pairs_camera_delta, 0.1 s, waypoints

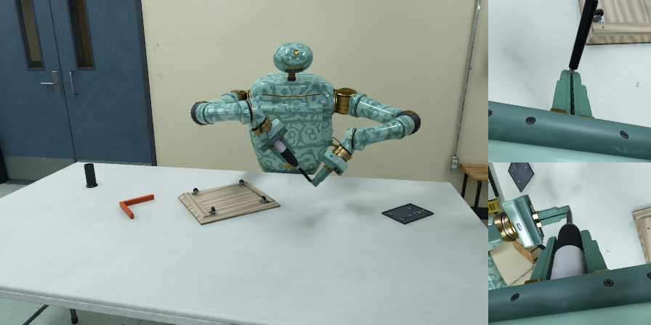R 149 -25 1289, 65 68 34, -74 67 7, 31. L 254 71 1337, -67 74 10, -17 -29 94, 2. Base. Camera 578, -2 -95 -30

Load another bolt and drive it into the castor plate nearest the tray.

R: position x=+2 y=+1 z=+1 rotation rx=-0.2 ry=-0.1 rz=+0.3 grip=-31 | L: position x=+1 y=+0 z=+0 rotation rx=+0.0 ry=+0.0 rz=+0.1 grip=-2 | base forward=+0 left=+0 turn_left=+0.0
